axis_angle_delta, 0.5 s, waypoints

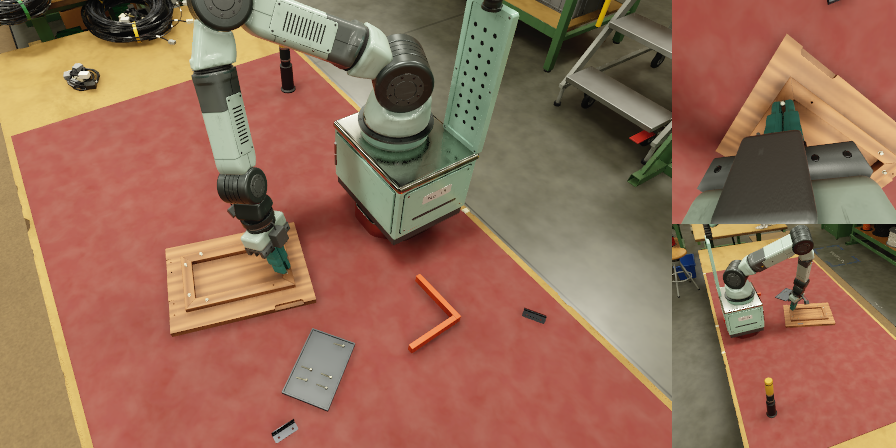R 331 35 807, -14 26 -95, 87 50 1, 6. Camera 552 655 1690, -33 -57 -76, -86 51 -1

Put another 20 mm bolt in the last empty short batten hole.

position: 0.0 0.0 -0.4; gripper: 0.0
